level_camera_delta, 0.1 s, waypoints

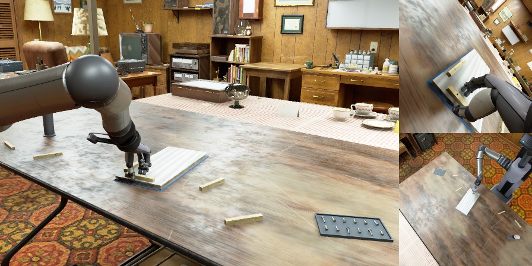R -171 412 1005, 0 100 0, 42 0 91, 31, tips 13 20 104, 19 64 105, 5 62 105, -8 34 54. Base. Camera 438, 0 27 96, 100 -1 0

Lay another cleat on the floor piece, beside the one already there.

R500492502500498500501t500498500i500501500m500501500r500500500 B500500500
